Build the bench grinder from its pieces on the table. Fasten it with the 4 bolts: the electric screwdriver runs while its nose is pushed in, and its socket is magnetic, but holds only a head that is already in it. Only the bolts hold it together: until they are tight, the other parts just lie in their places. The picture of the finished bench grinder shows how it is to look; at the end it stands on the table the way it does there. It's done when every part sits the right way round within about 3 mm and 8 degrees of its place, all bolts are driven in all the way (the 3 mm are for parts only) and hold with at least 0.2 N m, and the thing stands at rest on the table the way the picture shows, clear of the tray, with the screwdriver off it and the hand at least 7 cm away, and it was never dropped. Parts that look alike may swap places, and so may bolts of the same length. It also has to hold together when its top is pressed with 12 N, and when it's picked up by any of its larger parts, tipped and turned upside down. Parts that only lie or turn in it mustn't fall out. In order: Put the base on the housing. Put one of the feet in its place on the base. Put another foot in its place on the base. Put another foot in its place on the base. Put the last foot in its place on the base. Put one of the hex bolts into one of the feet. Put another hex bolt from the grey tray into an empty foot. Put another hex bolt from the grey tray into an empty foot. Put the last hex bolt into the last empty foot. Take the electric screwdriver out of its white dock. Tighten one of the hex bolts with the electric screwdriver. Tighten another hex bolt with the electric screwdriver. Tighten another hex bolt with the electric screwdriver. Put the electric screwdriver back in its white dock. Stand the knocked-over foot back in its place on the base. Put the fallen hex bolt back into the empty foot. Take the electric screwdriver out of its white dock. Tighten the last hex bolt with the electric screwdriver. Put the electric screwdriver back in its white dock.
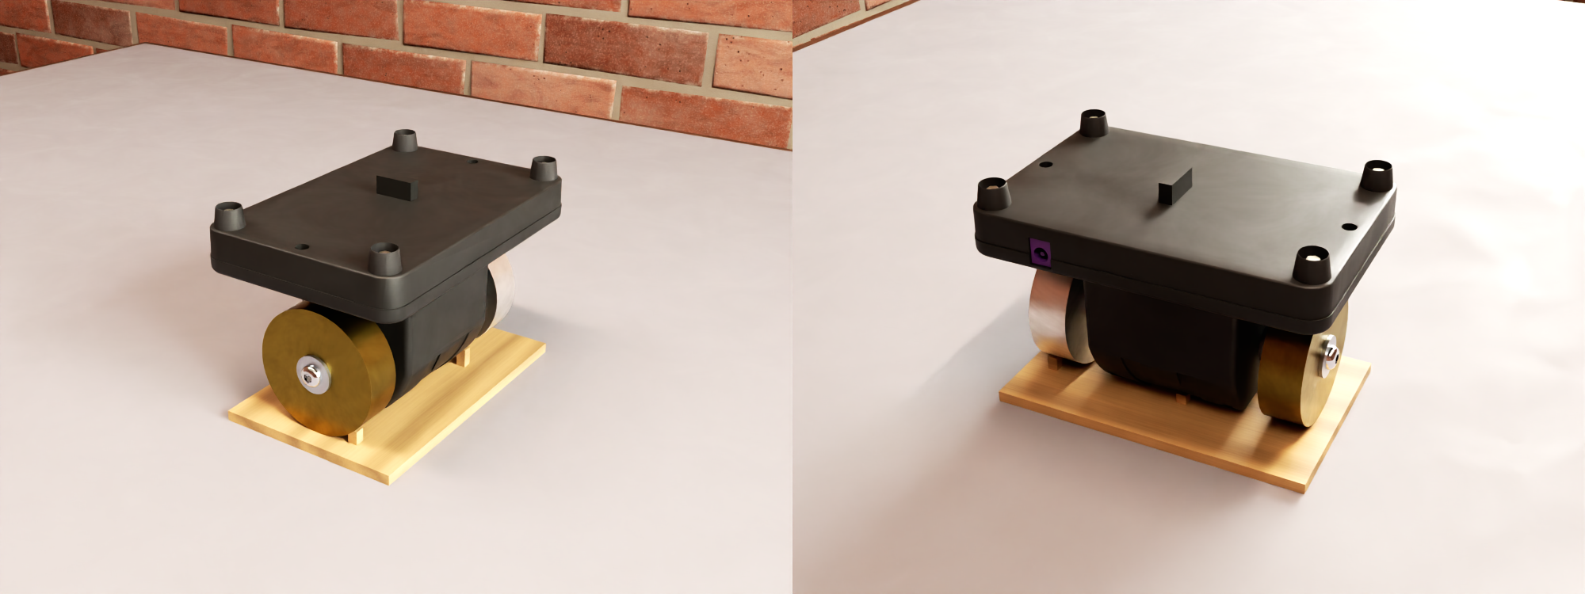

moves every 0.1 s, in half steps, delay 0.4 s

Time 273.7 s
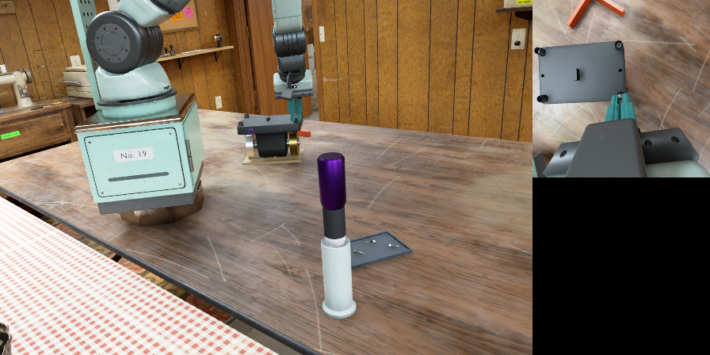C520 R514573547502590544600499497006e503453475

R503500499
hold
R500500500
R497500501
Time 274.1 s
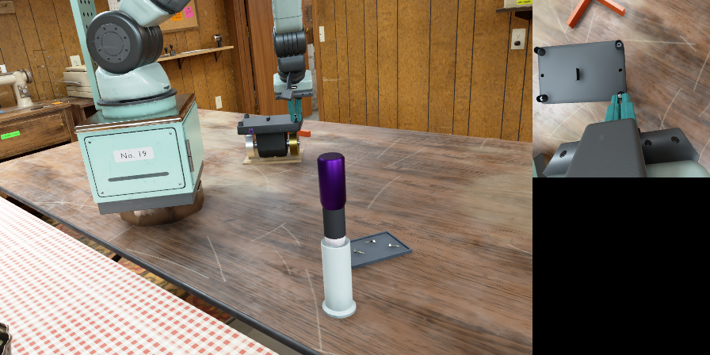C520 R515573547502590544600499497006e503453475

hold
R498502499
R498502499
hold
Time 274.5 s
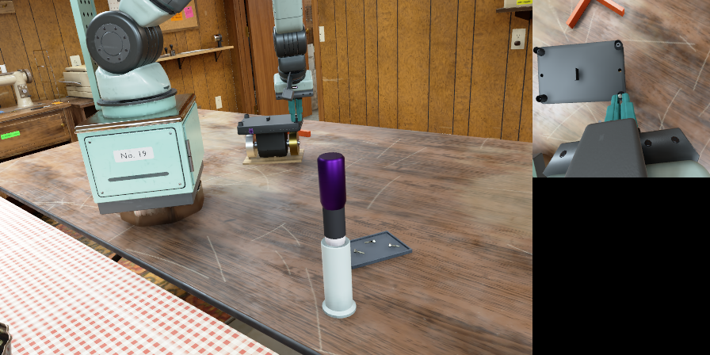C520 R515573547502590544600499497006e503454475

hold
hold
hold
hold
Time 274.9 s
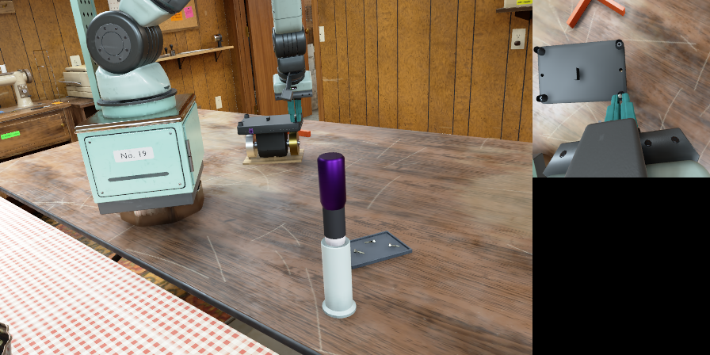C520 R514573547502590544600499497006e503453476

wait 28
R502500501
hold
hold
R499502502
hold
R500502500
hold
R500502500
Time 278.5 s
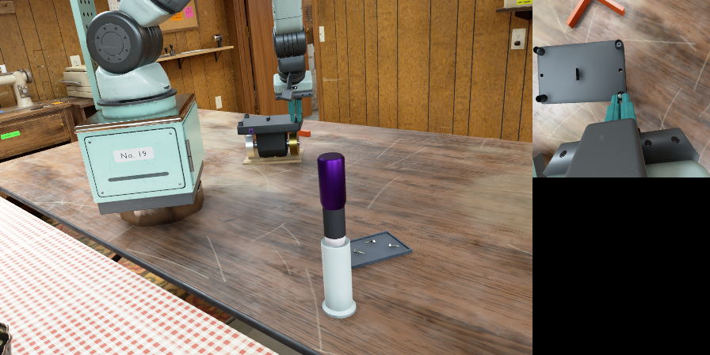C520 R514573547502590544600499497006e503453476

R500504500
hold
hold
hold
